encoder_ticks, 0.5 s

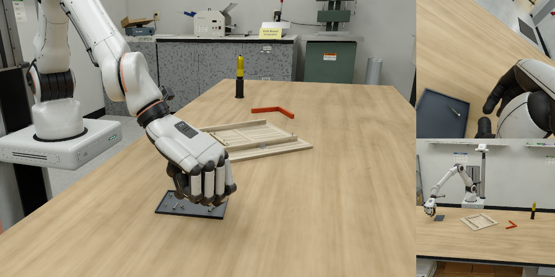R joints 36 29 96 34 29 -67, 663 -332 800, 3 0 -100, 99 -16 3, 0, tips 25 52 155, 26 81 157, 9 61 104, -14 57 94, -31 55 85. Torso joints 380. Base. Camera 858 -913 1167, -28 90 -34, 96 29 -1
2454,2380,3136,2431,2381,1286,0,25,52,155,26,81,157,9,61,104,-14,57,94,-31,55,85,380,0,0,2048

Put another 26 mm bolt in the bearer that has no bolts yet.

2437,2373,3166,2469,2342,1287,0,25,52,155,26,82,157,8,62,105,-14,57,94,-30,55,85,380,0,0,2048
